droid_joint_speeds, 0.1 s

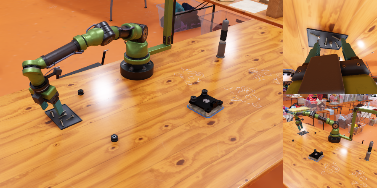R joints 58 67 -43 47 -5 113 -62, 138 -509 60, -13 26 -96, -89 -45 0, 66. Camera 1199 -852 815, -68 50 -54, 59 81 1

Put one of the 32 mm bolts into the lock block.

[-0.10, -0.27, 0.10, 0.52, 0.10, -0.67, -0.43, 0.42]
